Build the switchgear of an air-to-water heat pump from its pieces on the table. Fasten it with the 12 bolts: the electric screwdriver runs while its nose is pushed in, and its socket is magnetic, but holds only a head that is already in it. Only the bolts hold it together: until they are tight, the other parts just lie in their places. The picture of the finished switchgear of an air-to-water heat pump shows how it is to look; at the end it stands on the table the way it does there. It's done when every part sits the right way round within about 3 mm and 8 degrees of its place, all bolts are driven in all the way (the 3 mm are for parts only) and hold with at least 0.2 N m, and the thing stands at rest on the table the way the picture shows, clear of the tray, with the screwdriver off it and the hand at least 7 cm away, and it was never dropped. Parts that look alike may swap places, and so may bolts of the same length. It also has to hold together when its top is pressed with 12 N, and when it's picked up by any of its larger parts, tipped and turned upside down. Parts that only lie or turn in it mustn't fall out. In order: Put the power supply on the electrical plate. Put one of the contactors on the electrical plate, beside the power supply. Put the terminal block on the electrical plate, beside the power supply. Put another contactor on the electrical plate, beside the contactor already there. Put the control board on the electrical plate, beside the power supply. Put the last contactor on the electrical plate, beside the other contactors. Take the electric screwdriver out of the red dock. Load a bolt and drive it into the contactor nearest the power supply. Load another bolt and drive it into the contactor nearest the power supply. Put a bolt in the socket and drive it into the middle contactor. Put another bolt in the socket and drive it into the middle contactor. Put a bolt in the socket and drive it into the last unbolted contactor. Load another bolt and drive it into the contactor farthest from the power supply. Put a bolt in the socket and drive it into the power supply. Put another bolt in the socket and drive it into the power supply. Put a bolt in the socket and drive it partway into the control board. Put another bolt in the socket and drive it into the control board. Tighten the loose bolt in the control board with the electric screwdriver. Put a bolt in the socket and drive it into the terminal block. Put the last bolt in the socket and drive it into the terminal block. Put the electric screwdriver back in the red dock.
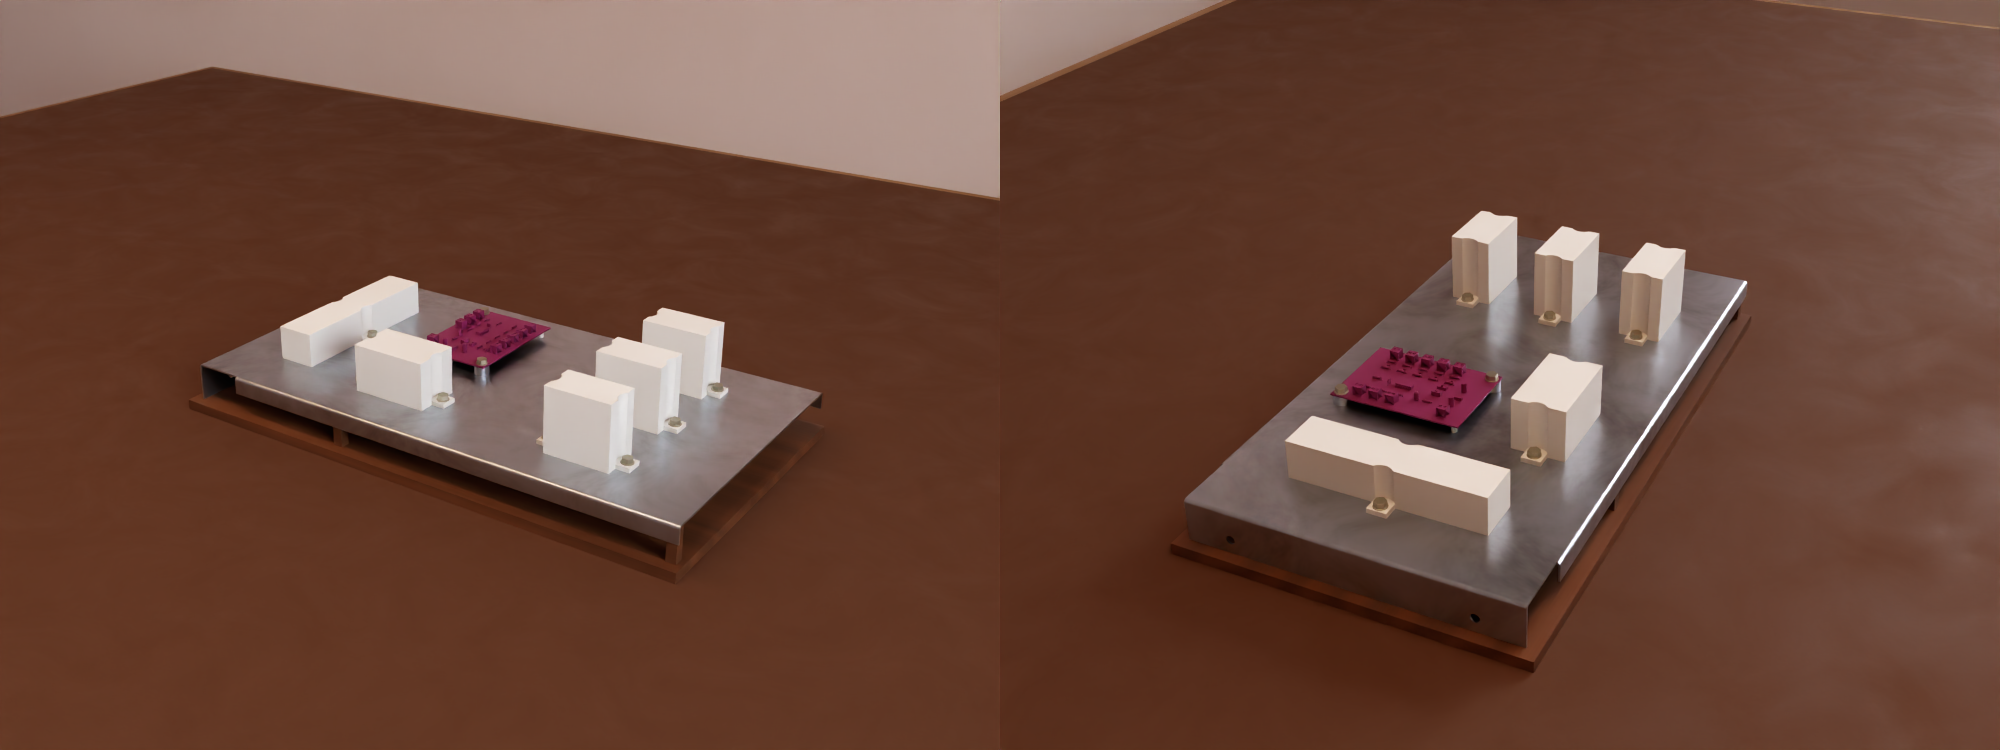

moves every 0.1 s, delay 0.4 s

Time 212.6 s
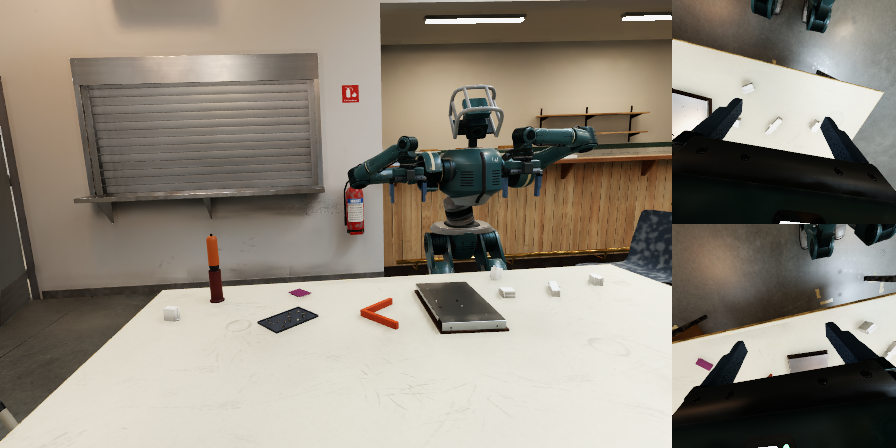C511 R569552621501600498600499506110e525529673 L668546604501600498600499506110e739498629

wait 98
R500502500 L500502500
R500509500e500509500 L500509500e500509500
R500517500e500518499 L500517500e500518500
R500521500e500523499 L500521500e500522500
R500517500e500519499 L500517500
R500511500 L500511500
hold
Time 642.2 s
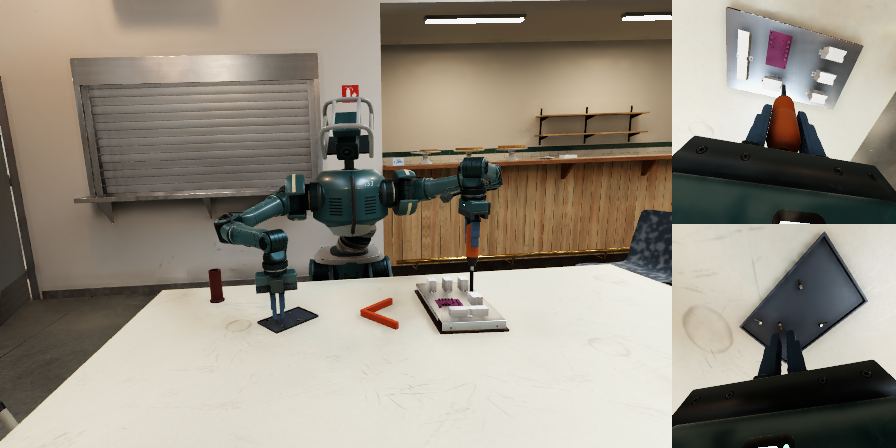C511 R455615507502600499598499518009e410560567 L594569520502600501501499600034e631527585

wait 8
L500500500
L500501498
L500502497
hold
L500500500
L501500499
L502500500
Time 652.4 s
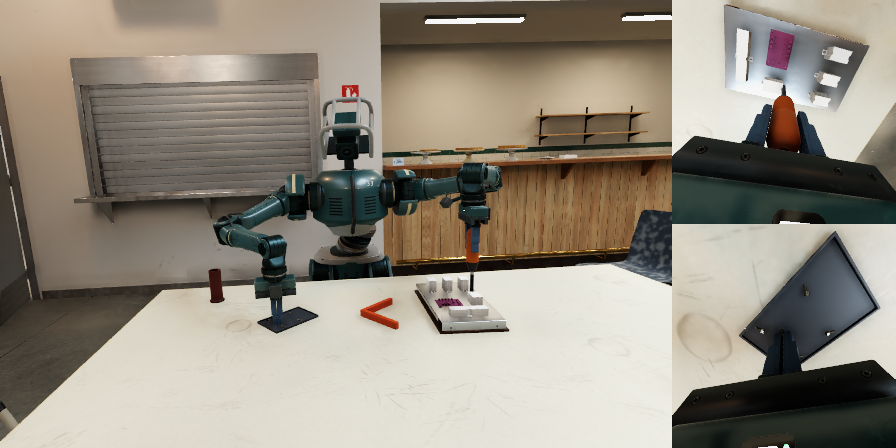C511 R454619508502600498598499518002e409562568 L594572519503600501501499600034e631529585

hold
L500501499
L500498500
L500497500
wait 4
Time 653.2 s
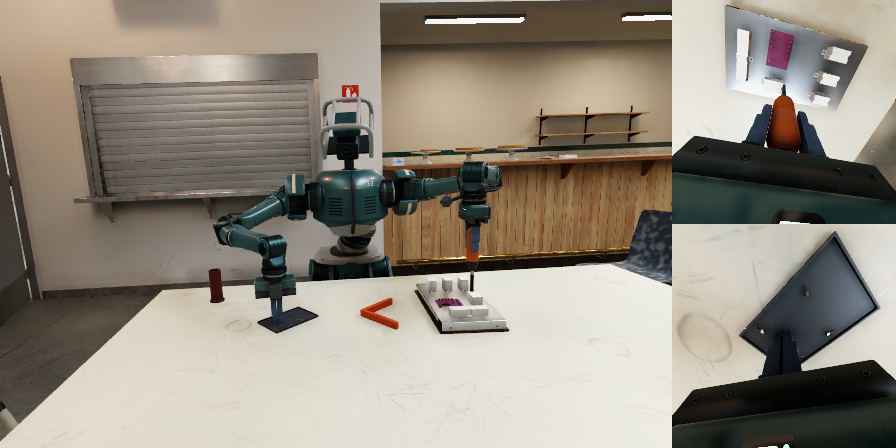C511 R454619508502600498598499518002e409562568 L594572519503600501501499600034e631529585

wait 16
R500500500
R500495500
R500485500
R501473501
R510470503501505496500
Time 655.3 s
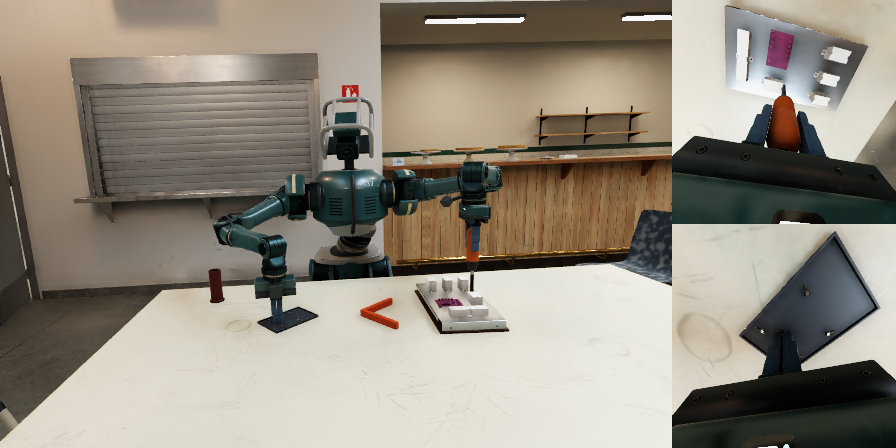C511 R454619508502600498598499518002e409562568 L594572519502600501501499600034e631529585

R527474507502514488500
R542482510504523481500 L500498500
R552489512506528477500 L500495500
R558493514509530475500 L500491500
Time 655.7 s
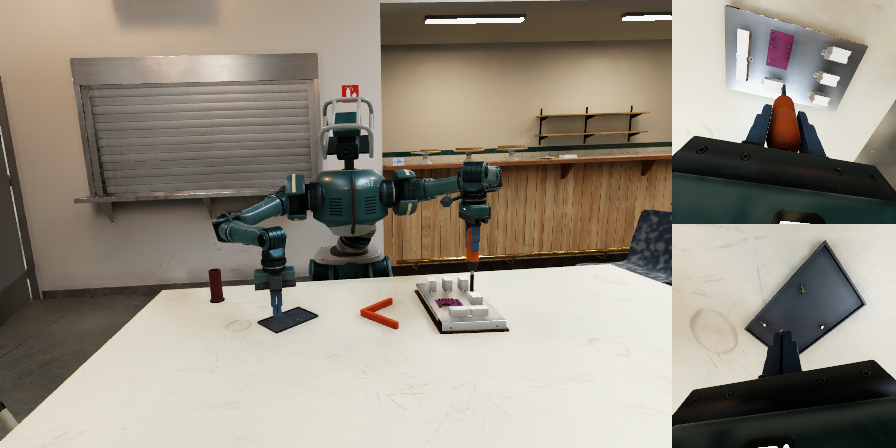C511 R454611508502600498598498517002e408559568 L594572519502600501501499600034e631529585

R560493515512530474500 L500485501
R559493515515529474500 L499479502
R560493514518528474500 L498471502
R559493513521526474500 L489467503
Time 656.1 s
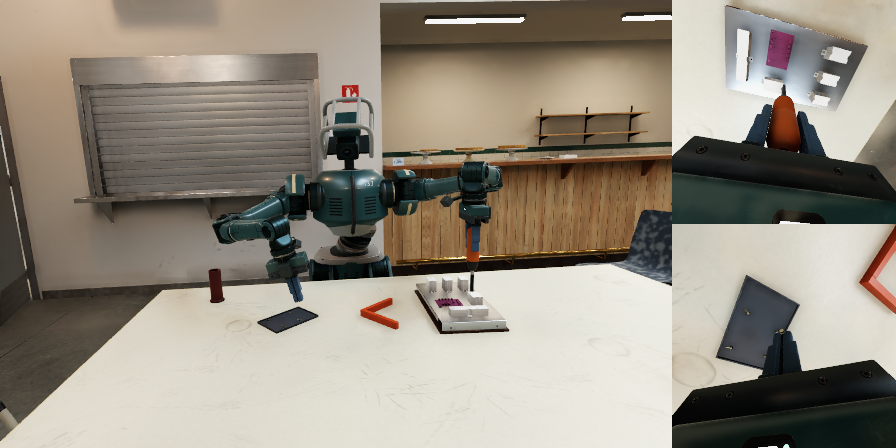C511 R473604513529596500594471482002e408561568 L594571519502600501501499600034e631529585

R559492512523524474500 L473471506
R559492512525522474500 L458476509
R557492513527519474500 L451481512e482485488
R555492513528516475500 L450483513
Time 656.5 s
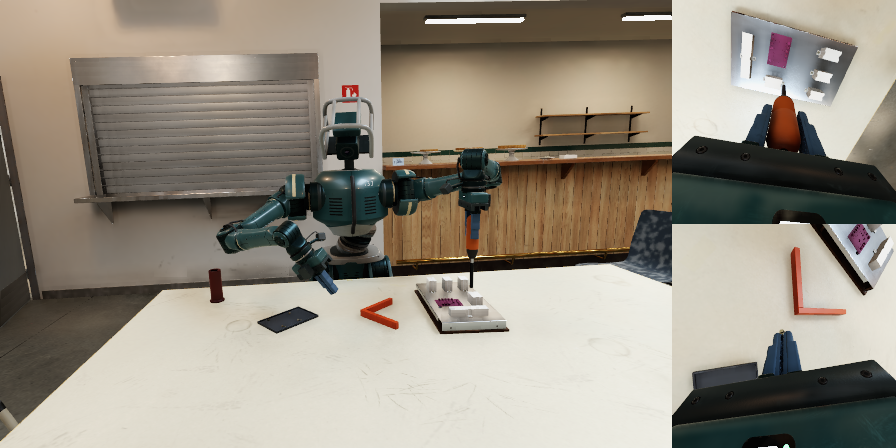C511 R498601519562578502563452439002e411569570 L593561520502600501501499600034e630526585

R552492513528513476500 L450484512
R546492511525510479500 L452485510
R539495509520507484500 L452485509
R531497507514504489500 L457488509
